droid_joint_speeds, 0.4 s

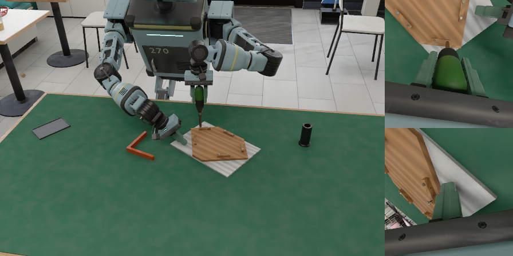R joints 96 -1 -78 56 94 -59 38, 555 152 781, -9 64 -76, 11 -76 -65, 0. L joints 106 46 -65 120 -97 107 77, 456 205 931, 11 2 -99, 12 -99 -1, 36. Torso joints 366. Base. Camera 1769 449 1752, -79 -17 -59, -18 98 -4

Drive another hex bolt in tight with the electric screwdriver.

[0.00, 0.00, 0.00, 0.00, 0.00, 0.00, 0.00, 1.00, 0.00, 0.00, 0.00, 0.00, 0.00, 0.00, -0.01, 0.79, 0.000, 0.000, 0.000, 0.000]
